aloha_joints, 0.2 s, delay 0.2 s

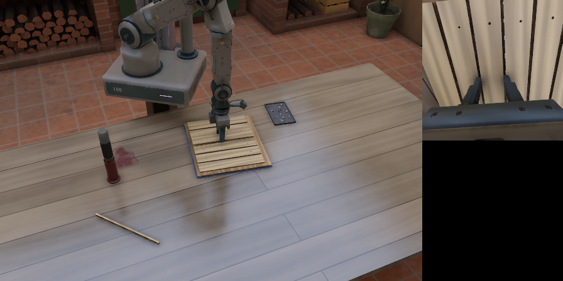R joints -72 51 1 128 -40 1 -2, 170 347 31, 0 0 -100, 91 42 0, 42. Torso joints 604. Base. Camera 1377 596 1097, -73 -17 -66, -23 97 0
[-1.252, 0.891, 0.014, 2.232, -0.706, 0.021, -0.042, 0.38, 0.604, 0.000, 0.000, 0.000]

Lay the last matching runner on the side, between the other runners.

[-1.257, 0.897, 0.008, 2.231, -0.706, 0.014, -0.042, 0.30, 0.604, 0.000, 0.000, 0.000]
